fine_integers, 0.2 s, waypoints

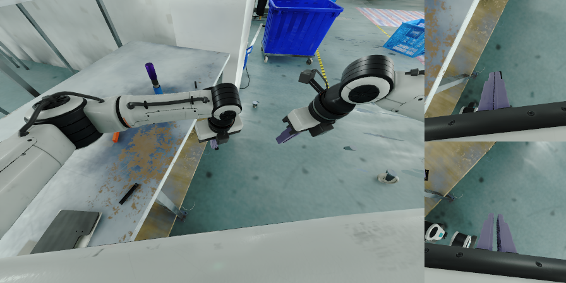R 406 -275 148, 25 6 -97, 22 -98 0, 8. L 448 -47 89, 26 5 -97, 21 -98 0, 0. Base. Head -6 54. Camera 143 -8 532, 58 -6 -81, -10 -99 0
40625,-27533,14830,-30655,-3347,-4076,800,44849,-4696,8940,-30708,-3255,-4101,0,0,0,0,-1049,9418

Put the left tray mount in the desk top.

40998,-26873,14830,-30649,-3388,-4147,900,44913,-4103,8940,-30699,-3247,-4097,3,-1,0,1159,-1051,9417
